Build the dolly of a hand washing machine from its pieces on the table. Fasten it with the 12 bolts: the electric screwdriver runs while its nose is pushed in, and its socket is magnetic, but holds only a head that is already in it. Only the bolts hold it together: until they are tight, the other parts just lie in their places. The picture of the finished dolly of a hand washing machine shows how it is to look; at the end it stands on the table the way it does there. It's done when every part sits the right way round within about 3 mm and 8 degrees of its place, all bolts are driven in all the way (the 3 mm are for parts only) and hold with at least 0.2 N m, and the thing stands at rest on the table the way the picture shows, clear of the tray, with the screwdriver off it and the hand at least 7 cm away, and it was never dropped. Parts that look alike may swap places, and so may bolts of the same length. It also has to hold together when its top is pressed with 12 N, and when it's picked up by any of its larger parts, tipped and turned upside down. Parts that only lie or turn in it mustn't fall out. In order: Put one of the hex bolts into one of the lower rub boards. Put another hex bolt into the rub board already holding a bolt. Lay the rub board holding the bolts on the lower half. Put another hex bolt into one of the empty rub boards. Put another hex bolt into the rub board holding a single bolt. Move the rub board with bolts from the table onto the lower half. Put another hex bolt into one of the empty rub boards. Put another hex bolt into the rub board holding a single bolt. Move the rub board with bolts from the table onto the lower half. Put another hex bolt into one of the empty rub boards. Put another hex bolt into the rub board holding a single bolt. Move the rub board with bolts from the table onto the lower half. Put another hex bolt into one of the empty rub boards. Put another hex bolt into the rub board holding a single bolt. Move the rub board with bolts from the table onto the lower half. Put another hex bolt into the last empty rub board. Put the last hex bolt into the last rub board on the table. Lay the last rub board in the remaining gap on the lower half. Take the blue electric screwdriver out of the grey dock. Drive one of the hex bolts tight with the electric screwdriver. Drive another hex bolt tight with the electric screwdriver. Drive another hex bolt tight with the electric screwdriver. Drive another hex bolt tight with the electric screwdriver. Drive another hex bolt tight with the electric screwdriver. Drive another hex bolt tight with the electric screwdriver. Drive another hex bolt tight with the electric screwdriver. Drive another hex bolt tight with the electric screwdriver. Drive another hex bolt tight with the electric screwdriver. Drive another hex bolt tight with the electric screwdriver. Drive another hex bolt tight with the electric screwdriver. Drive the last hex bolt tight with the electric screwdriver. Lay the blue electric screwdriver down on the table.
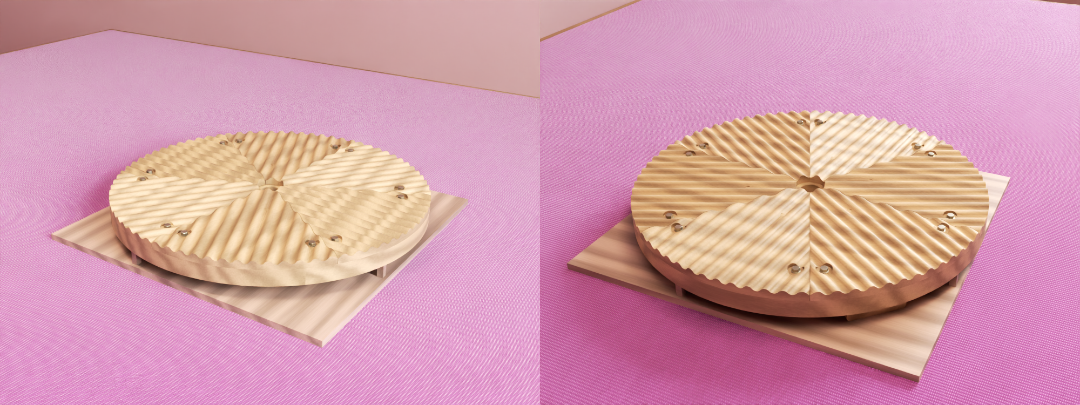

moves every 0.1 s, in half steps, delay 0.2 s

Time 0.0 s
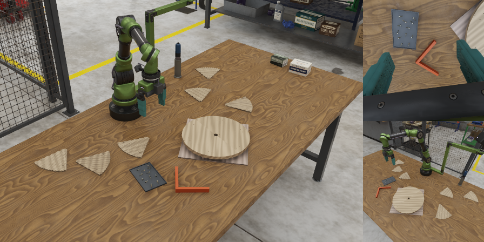C535 R474701562501600500566499575094e444643634

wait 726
R500500500500500500460
R499508494500504500460
R501522482503508501460
R500540467503514501460
R501556455503520501460
R500572447504526500460
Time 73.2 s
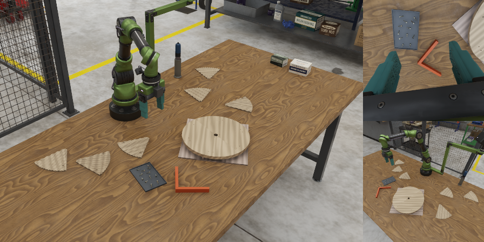C535 R474706559500600502570499571059e446645630

R497580442505528502467
R496586440503530503500
R499588441503530503500
R500588443505530502500
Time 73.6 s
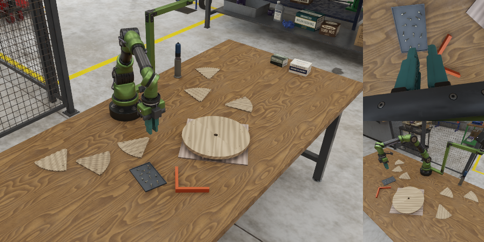C535 R474722547499600506583497556012e450654617

R500588447505530502500
R498588448503530503500
R498588448503530503500
R498582453503526503500
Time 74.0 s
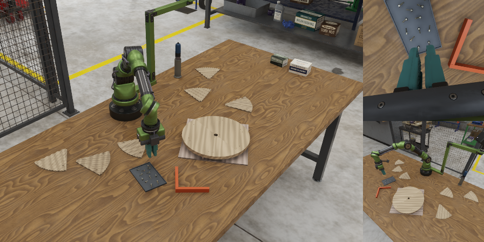C535 R473742535499599510593497535012e454668603

R498574461502522504500
R499556470501518502500
R499540478501514502500
R500522487500508500500
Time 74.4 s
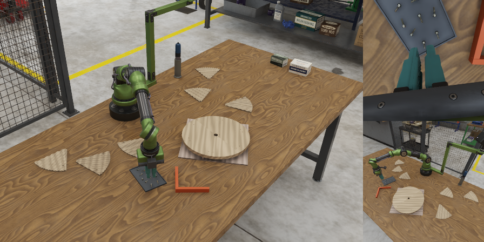C535 R473757526499599513598499519012e455685593

R499510494
R499502498500500500500
hold
hold
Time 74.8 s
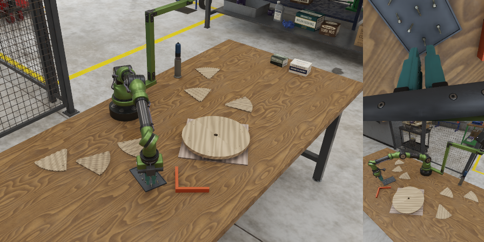C535 R473760525499599514599499515012e455689591

hold
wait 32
R502504508
R500512520
R498518525500498500500
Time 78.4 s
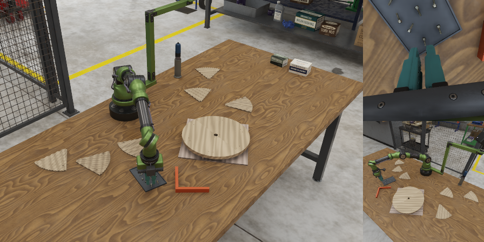C535 R473761525499599514599499515012e456688592

R497520528
R499520522500498500500
R500518513
R500514504
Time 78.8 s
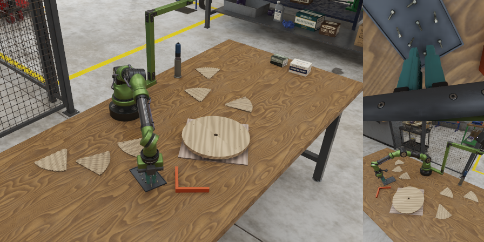C535 R472765530499599513599499517012e456682595

R501508502
R500508500
R500508500
R500506500
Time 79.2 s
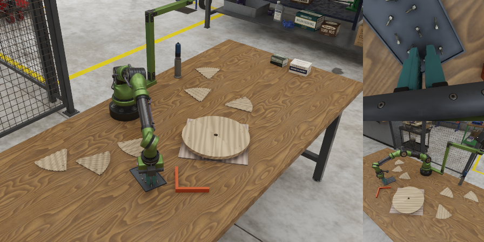C535 R473767531499599514599499517012e456683594

R500506500
hold
hold
hold
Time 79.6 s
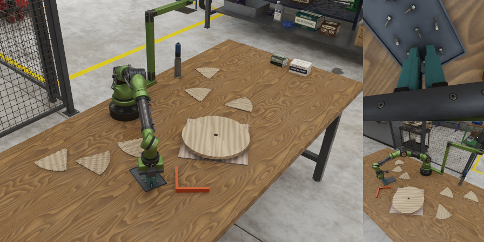C535 R473768531498599514599499517012e456683594

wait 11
R498502501
hold
R498500501500500500497
hold
hold
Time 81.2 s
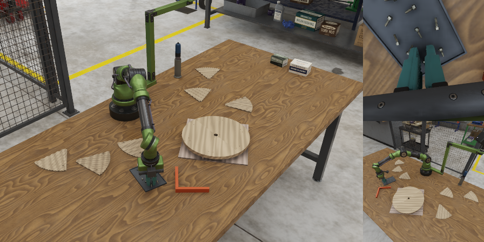C535 R472768531498599514599499517012e456683594

hold
R500500500500500500497
hold
hold
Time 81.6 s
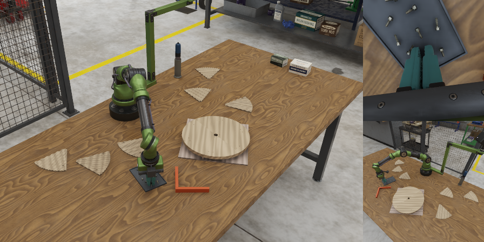C535 R472768531498599514599499517007e456683594

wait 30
R500494500
R498480501500498500500
R489470505498494505500
R476470509500486513500
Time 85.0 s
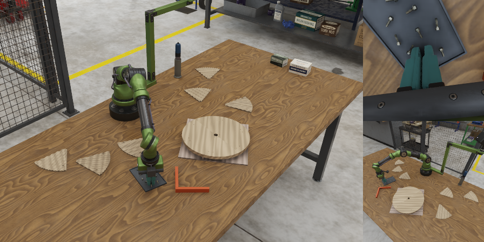C535 R472766531498599514598499517007e456682595

R463476515501480522500
R453484522503476525500
R449488523505474524500
R447488524507474525500
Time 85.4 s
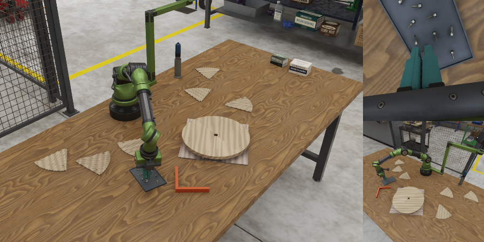C535 R465761535483598513594513531007e458677598

R446490527508476527500
R448490526510476526500
R448492526514478526500
R451492527516478526500
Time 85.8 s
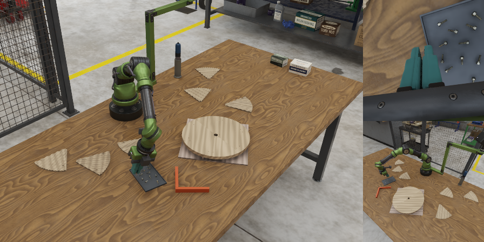C535 R453759540463592513583527549007e460673602

R450494530516478526500
R450494530518480525500
R450496530520482524500
R453496531522482523500
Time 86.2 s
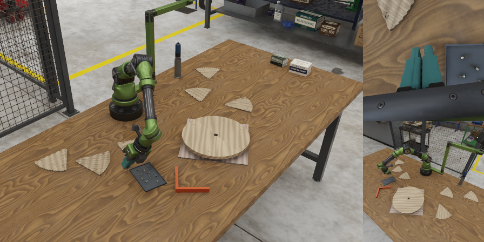C535 R442758546444581516568534565007e462672604

R454496530523484522500
R454496530526486523500
R454498530526486523500
R454498530527486521500
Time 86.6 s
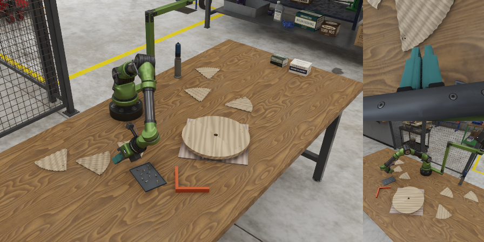C535 R432757553429568521554532578007e465673604

R456498529529488520500
R459500530529490520500
R461502529529492520500
R461502529530492517500
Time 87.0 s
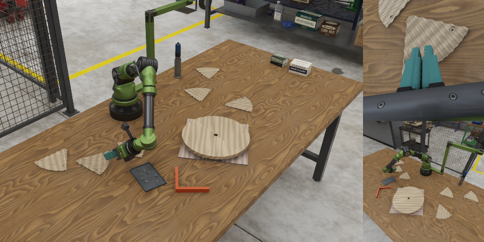C535 R423757560418551527542521588007e467676603

R464502528529494515500
R469502523526496514500
R475502518521498512500
R483502515515498509500
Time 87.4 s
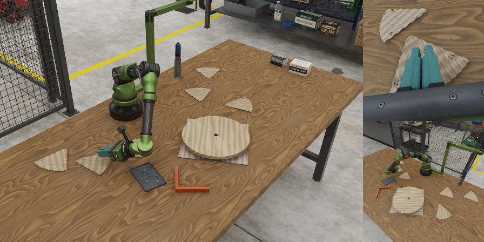C535 R415757565412535532536506593007e469681601

R491502509509500505500
hold
hold
hold
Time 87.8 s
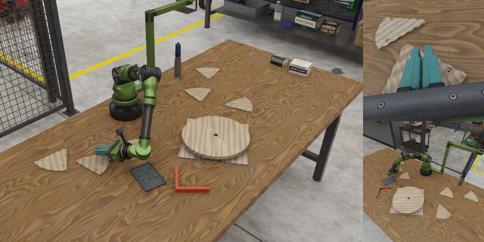C535 R413758568410529534536500593007e470683600

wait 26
R502502510
R506508523
R511512533
R511514534
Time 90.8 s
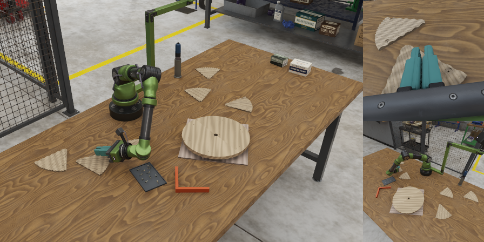C535 R413758569410529534536501593007e470683601

R511514528
R507512519
R504510509
R502510504
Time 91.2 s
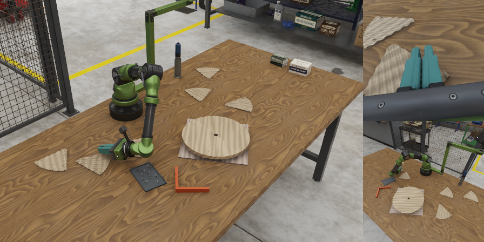C535 R415761575410529534535501594007e472682603

R500508500
R499506498
hold
R500504500
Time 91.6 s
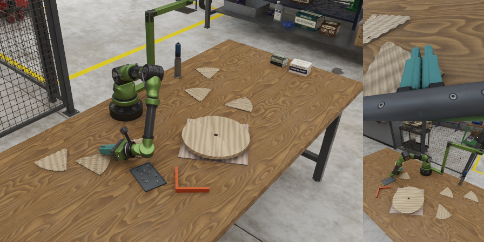C535 R415763576410529534536501593007e472683602

hold
hold
hold
hold
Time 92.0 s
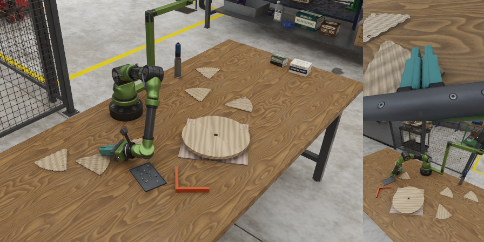C535 R415763576410529534536501593007e472684602

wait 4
R500502500
hold
R501502502
R501502502500498500507
hold
R500500500
hold
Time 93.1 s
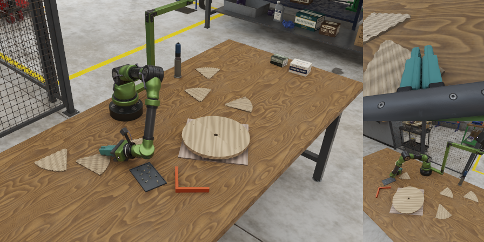C535 R416764576410529533535501594007e472684602

hold
hold
hold
hold
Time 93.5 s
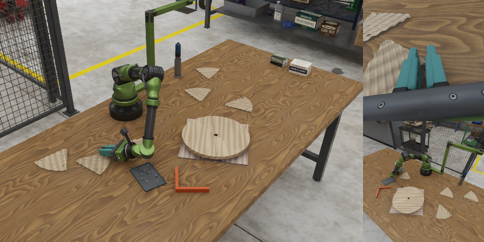C535 R416764576410529533535501594014e472684602

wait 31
R500498500
R500486500501500497500
R504476498502498495503
R510476493502494486500
R516482488503488479500
R522488485505484473500
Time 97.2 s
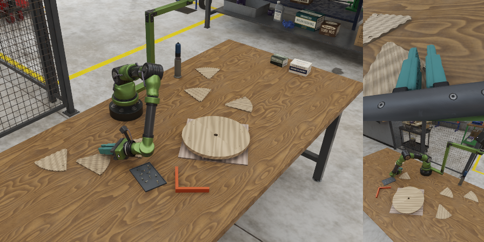C535 R416760576411531532534499594014e471678604

R527492481506484471495
R530494479506482471500
R532494479506480471500
R533496480506480471505
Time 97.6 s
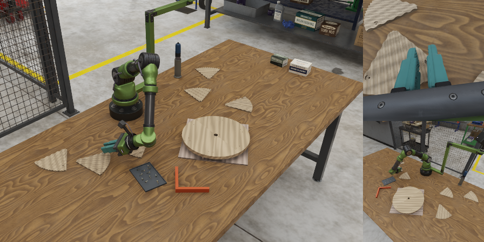C535 R420758573415546525523491597017e468671608

R533496480506480471500
R535498480506480471500
R535498480506480471500
R535500480504478472500
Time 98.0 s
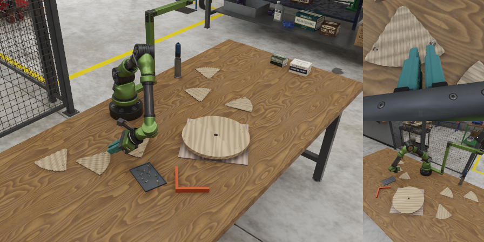C535 R428757568425565514503482598012e461662612

R535502480505478473500
R535504481505478473500
R536502483505476473500
R536502483505476473500
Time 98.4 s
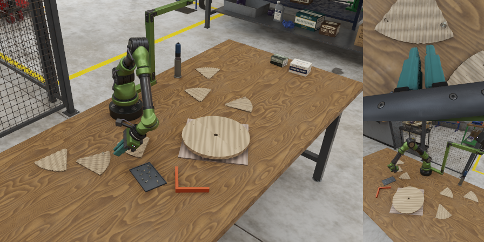C535 R436757563439579506483480597012e456657615

R537504481505476473500
R535506481503476474500
R535506481503476472500
R536506483503476472500
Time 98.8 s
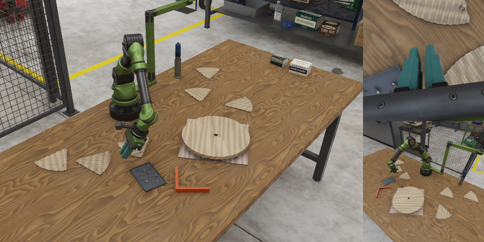C535 R444758559455589499462482591012e451655616

R536506483503474474500
R536506483502474475500
R534506484502476477500
R530506488502480479500
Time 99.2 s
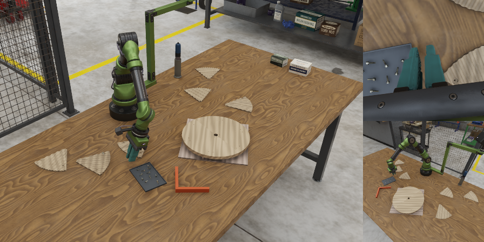C535 R452759555474596495443489582012e445654615

R524506491502482481500
R519506493502486486500
R515504493500490491500
hold
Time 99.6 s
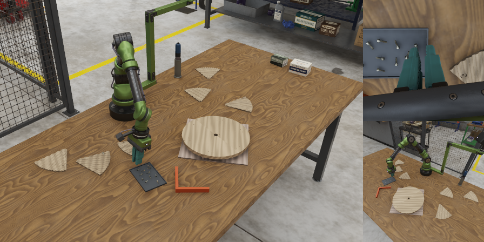C535 R458760553490599493431498572012e441654613

R502500499499500498500
hold
hold
hold
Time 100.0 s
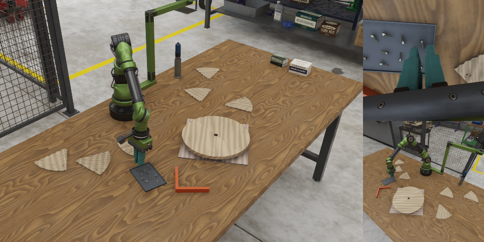C535 R459760552493599492429500570012e441655613

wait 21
R493508494500498500500
R486518484
R484522481500496500500
R487522482
R490520487500498500500
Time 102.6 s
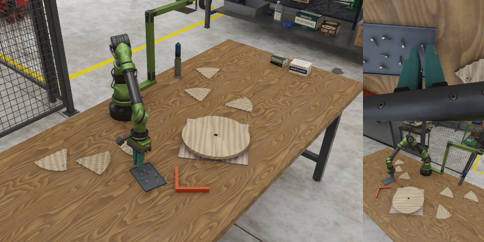C535 R457763550493599492428500569012e440657610

R493518494
R499512498
R500508500
R500506500
